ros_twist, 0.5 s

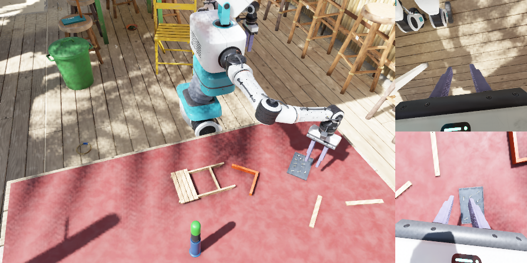R 308 -626 101, -16 -15 -98, -52 85 -4, 42. L 371 280 169, 0 0 -100, -1 100 0, 49. Base. Camera -470 -1289 1186, 22 66 -72, 95 -30 1

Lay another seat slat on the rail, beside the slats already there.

right_twist: {linear: {x: -0.038, y: -0.209, z: -0.042}, angular: {x: -0.03, y: 0.16, z: 0.32}}
right_gripper: {position: 0.042}
left_twist: {linear: {x: 0.000, y: 0.000, z: 0.000}, angular: {x: 0.00, y: 0.00, z: 0.00}}
left_gripper: {position: 0.049}
cmd_vel: {linear: {x: 0.000, y: 0.000}, angular: {z: 0.000}}
